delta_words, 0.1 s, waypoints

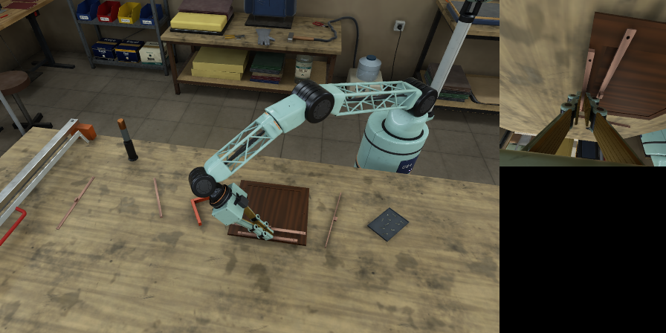R 61 1076 728, 67 74 -11, 17 0 99, 8. Base. Camera 1120, 0 70 71, 100 0 0

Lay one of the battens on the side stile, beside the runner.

R left 1 down 4 tipleft 1 close 8 B500500500
